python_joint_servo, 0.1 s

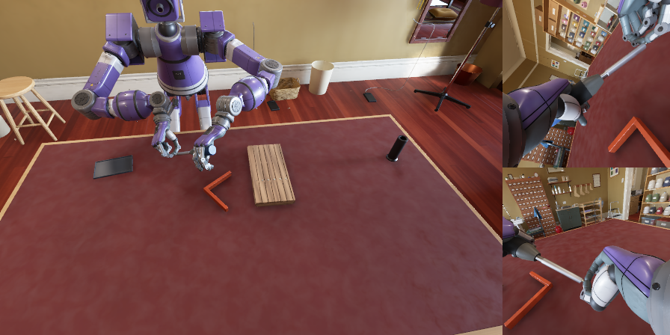R joints 93 31 -81 120 10 -88 136, 553 -4 93, 44 51 -74, 78 -63 3, 0, tips 18 41 106, 19 53 107, 6 45 63, -10 43 56. L joints 106 47 -76 94 60 -34 -13, 675 120 144, 56 3 -83, -44 85 -27, 0, tips 18 -68 114, 21 -74 125, 4 -42 121, -13 -61 121. Torso joints 335. Base. Camera 1298 162 789, -67 12 -73, 15 99 2
right.servo_j([1.623, 0.548, -1.406, 2.099, 0.179, -1.544, 2.370])
right.gripper.move(0.000)
right.move_thumb(0.018, 0.041, 0.106)
right.move_index(0.019, 0.053, 0.107)
right.move_middle(0.006, 0.045, 0.063)
right.move_ring(-0.010, 0.043, 0.056)
left.servo_j([1.853, 0.812, -1.333, 1.648, 1.049, -0.593, -0.223])
left.gripper.move(0.000)
left.move_thumb(0.018, -0.068, 0.114)
left.move_index(0.021, -0.074, 0.125)
left.move_middle(0.004, -0.042, 0.121)
left.move_ring(-0.013, -0.061, 0.121)
torso.move(0.335)
base.move(0.000, 0.000, 0.000)

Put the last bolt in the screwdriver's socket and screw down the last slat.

right.servo_j([1.624, 0.547, -1.405, 2.097, 0.178, -1.543, 2.370])
right.move_thumb(0.018, 0.045, 0.104)
right.move_index(0.020, 0.047, 0.103)
left.servo_j([1.855, 0.813, -1.332, 1.649, 1.055, -0.595, -0.224])
left.move_thumb(0.022, -0.087, 0.100)
left.move_index(0.021, -0.063, 0.123)
left.move_middle(0.005, -0.038, 0.119)
